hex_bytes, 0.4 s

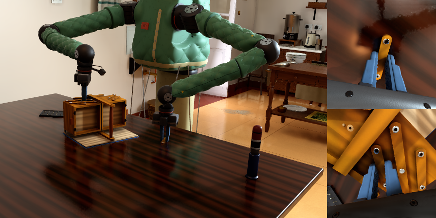R -346 463 1765, -1 100 0, 5 0 -100, 13. L 36 619 1698, 0 100 0, 97 0 -26, 14. Camera 631, 1 27 96, 100 -5 0

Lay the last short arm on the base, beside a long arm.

7FE8018058087FF7FEBE58007FF800800800800FFF
